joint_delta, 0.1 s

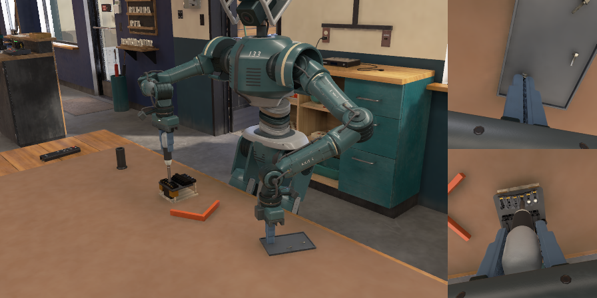R joints 69 32 -77 108 74 -96 71, 414 -98 201, 0 0 -100, 2 -100 0, 35. L joints 25 66 -56 96 64 -66 3, 369 394 15, 0 -1 -100, 42 91 -1, 2. Torso joints 459. Base. Camera 1211 1233 722, -59 -74 -33, -77 63 -3

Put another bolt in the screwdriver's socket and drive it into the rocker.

R498503500500498504498466 L503507503515503492507498 B500500500
